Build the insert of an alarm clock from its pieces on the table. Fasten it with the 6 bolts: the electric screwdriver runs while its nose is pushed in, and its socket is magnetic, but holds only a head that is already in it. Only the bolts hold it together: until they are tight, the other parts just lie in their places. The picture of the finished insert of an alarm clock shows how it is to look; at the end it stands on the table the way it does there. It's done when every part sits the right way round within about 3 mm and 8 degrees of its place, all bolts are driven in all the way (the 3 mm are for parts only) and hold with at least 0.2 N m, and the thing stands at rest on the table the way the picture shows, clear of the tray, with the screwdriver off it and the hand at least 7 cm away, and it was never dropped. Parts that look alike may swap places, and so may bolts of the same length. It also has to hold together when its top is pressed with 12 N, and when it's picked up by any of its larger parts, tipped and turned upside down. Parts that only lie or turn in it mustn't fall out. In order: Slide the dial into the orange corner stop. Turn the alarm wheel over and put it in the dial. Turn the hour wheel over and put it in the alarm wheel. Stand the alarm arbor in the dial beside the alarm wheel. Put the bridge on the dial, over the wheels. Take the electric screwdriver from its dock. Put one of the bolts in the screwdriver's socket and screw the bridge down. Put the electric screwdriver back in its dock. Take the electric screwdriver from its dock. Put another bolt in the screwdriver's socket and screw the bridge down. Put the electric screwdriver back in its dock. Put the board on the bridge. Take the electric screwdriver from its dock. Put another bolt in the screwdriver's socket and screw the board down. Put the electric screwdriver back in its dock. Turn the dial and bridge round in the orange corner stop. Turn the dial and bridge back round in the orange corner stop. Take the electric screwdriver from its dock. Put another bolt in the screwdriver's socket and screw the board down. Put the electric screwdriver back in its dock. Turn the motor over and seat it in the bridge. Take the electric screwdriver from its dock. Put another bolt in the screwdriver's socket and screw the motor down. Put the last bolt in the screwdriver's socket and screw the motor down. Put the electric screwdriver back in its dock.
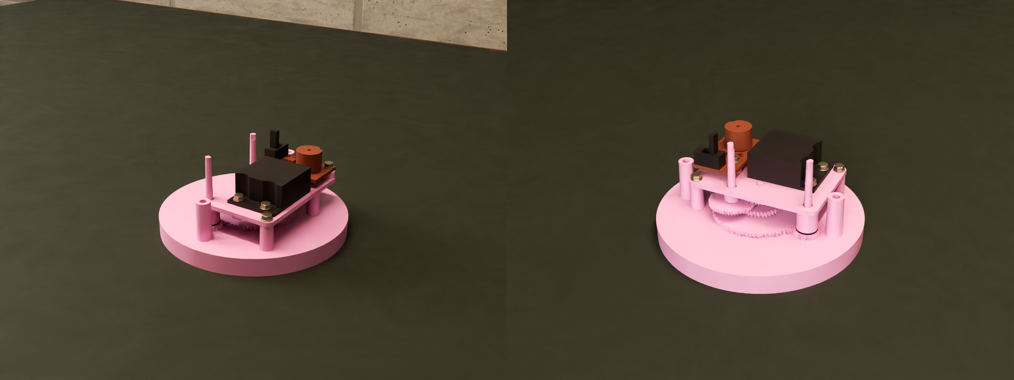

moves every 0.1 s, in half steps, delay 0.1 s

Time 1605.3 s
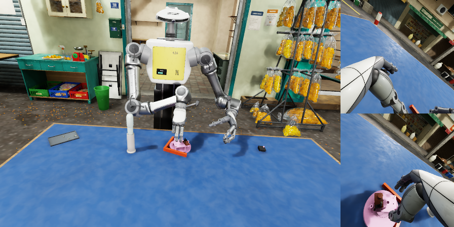C526 R518633468501600501478501402063t512511634i526590635m506591635r489544571e449620521 L568622462415536462454483587104t509510633i524389635m507388635r489386631e605628589

hold
R499498502
hold
hold
hold
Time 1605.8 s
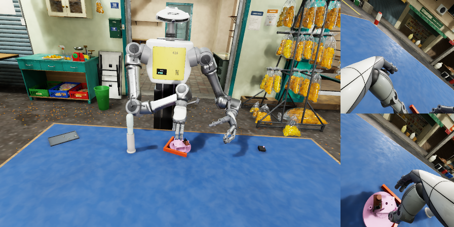C526 R518631468501600501478501402065t512510634i526591635m506592635r489544571e450619521 L568622462415536462454483587104t509510633i524389635m507388635r489386631e605628589

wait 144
Lt501496501i499502501m499501500
Lt504477501i496514503m498521498r499511502
Lt509452486i494536504m498546484r498540495
Lt512448459i495546501m500558459r499566467
Lt510466454i498538498m502542454r501556447
Lm502518467r501527448
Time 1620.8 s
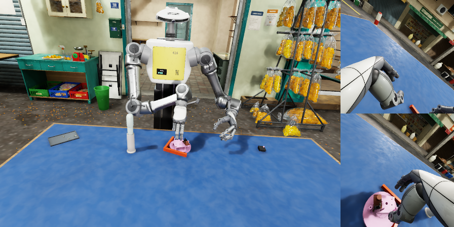C526 R518631468501600501478501402065t512510634i526591635m506592635r489544571e450619521 L568622462415536462454483587018t518463621i518422639m505435618r488430624e605628589

Lt501499490m501504487
Lt500501496i500507498m500501493r501499490
Lm500500495
Lm500500496r500500499
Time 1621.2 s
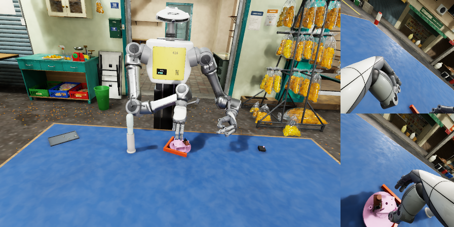C526 R518631468501600501478501402065t512510634i526591635m506592635r489544571e450619521 L568623462415536462454483587000t522452589i518443636m507453584r489457572e605628589

hold
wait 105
Rt500498501i499504501m500495499
Rt498491501i496510501m499478490
Rt497485500i493516500m499463470
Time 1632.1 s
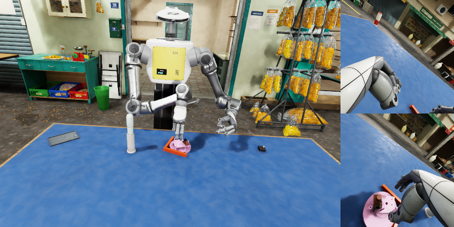C526 R518631468501600501478501402066t512510634i526592635m506591635r489544571e450619521 L568622462415536462454483587000t522453587i518448635m507453580r489457571e605628589

Rt497483499i493516499m500464454
Ri497510498m499480462
Rt499494499m500492481
Ri497501499m501498495
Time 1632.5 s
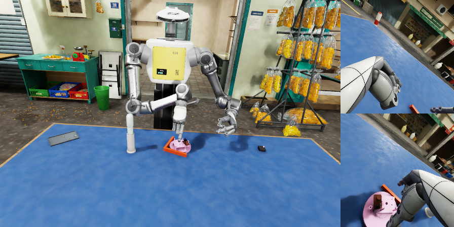C526 R518631468501600501478501402072t509492633i519611635m505549590r489544571e450619521 L568622462415536462454483587000t522453587i518448635m507453580r489457571e605628589

Rm501499494
hold
hold
hold
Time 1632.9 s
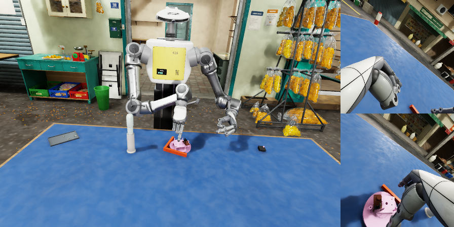C526 R518631468501600501478501402072t509490633i516607636m506547581r489544571e450619521 L568622462415536462454483587000t522453587i518448635m507453580r489457571e605628589

hold
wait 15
R498500503t501504501i500501500 L496500502500498500500
R495502514501496496500t501507501i500498500 L490504508503494500500
R493506527502494490500t502510501i500494500 L481510513504488501500
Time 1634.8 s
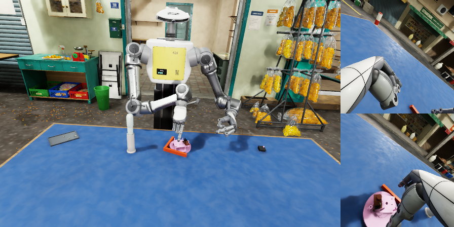C526 R518631469501600501478502402069t509492634i516607636m507547580r489544571e450619521 L568623463415536461453482586000t522453587i518448635m507453580r489457571e604628589

R490510549505490482500t502510500i500491500 L467522523508480503500
R489516568510486475500t502510500i500490500e457536551 L454530531509472504500
R491518576509484472500t502509500i500491500e444532549 L448534537511468505500e362536540
R491522572508486474500t500502500i500498500e433520533 L446536538513466506500e378520542
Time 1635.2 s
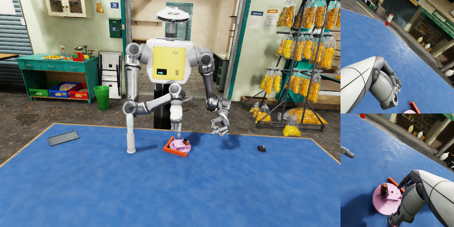C526 R517634480516599507488509401051t511505634i516596636m507547580r489544571e443625529 L561628467422537450440476576000t522453587i518448635m507453580r489457571e586635595

R491530555508490481500t500506500i500495500m500500497r500500497e433506516 L448540532511468505500e404508540
R493536534506492487500t500506500i500494500e441498508 L451540524509472504500e425500533
R496534517505496493500t500506500m500500496r500500497 L456534513508482503500e452498520
R498526506t500506500i500495500m500500497r500500497 L462528502503490502500e478500507
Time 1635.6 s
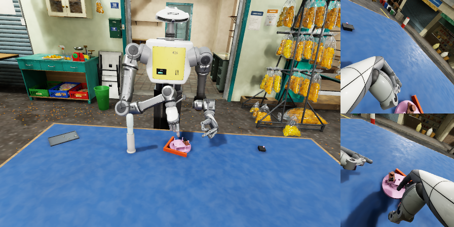C526 R516641491527595513496514401041t512512634i516589636m507547578r489544569e429628534 L551637473433539437426468559000t522453587i518448635m507453580r489457571e564638603

R499516502t500498500i500503500m500500503r500500503 L467524494e499502494
R500506500 L469522488e512504486
L470520487500500500500e519502484
Rr500500501 L474516489e521502483
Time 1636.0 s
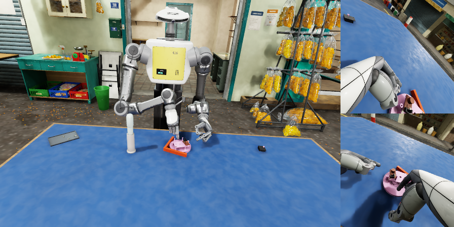C526 R516644491527595514496515401041t512511634i516591636m507547580r489544571e427629535 L544642471435539435424467556000t522453587i518448635m507453580r489457571e562638603

L483510493e519502487
L490504498
Le509500494
hold
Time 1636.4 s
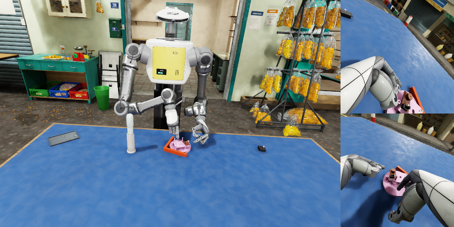C526 R516644491527595514496515401043t512511634i516591636m507547580r489544571e427628535 L541645470435539435424467556000t522453587i518448635m507453580r489457571e565638601

hold
hold
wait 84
L494500498
L487502498e507502490
